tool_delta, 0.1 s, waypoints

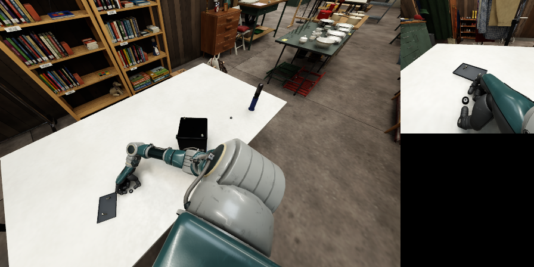R -351 716 182, 24 82 -52, -87 -5 -49, 19, tips 17 22 106, 17 68 108, 7 44 73, -9 40 65, -22 39 59. Base. Head -64 52. Camera 714, 0 79 61, 100 0 0

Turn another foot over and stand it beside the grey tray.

R508496488500500500501t498501501i500500501m499500501r500500499l501500501 B500500500 E502500
